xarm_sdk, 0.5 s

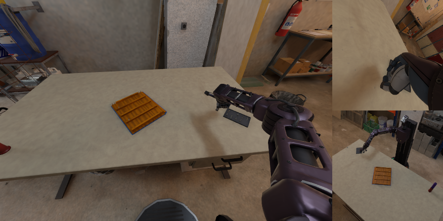R 608 -390 55, -7 -1 -100, 59 -80 -4, 6, tips 15 26 90, 15 53 91, 5 37 62, -8 34 55, -18 33 50. Base. Head -5 45. Camera 132 -10 563, 70 -6 -71, -9 -100 0
arm.set_servo_cartesian([608.0, -389.6, 55.1, -178.0, 3.3, 36.6])
arm.set_gripper_position(69)
arm.move_thumb(14.9, 25.8, 90.2)
arm.move_index(15.0, 53.0, 91.5)
arm.move_middle(5.4, 36.8, 62.4)
arm.move_ring(-8.1, 34.3, 54.9)
arm.move_little(-18.3, 33.3, 49.6)
base.move(0.0, 0.0, 0.0)
head.move(-5.2, 45.5)

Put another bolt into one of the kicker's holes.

arm.set_servo_cartesian([594.4, -448.1, 54.1, -178.9, -5.9, 17.8])
arm.move_index(14.9, 53.1, 91.4)
arm.move_middle(5.4, 36.9, 62.5)
arm.move_ring(-8.1, 34.2, 54.5)
arm.move_little(-18.2, 33.3, 49.7)
